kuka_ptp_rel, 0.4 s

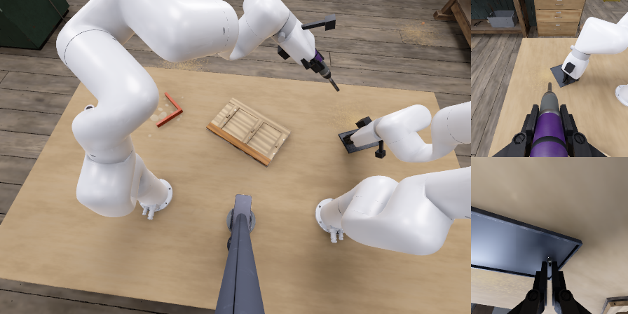R joints 58 -15 -83 164 16 11 95, 380 -413 31, 24 24 -94, -69 72 0, 6. L joints 81 18 -44 101 72 50 -91, 473 -180 311, 0 -78 -63, -100 0 0, 29. Camera -100 7 785, 41 5 -91, 12 -99 0

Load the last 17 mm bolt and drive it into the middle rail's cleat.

R: PTP_REL {A1 -2.39, A2 -0.14, A3 1.66, A4 0.23, A5 -0.58, A6 0.43, A7 -0.06}
R: GRIP(8.0)
L: GRIP(0.0)
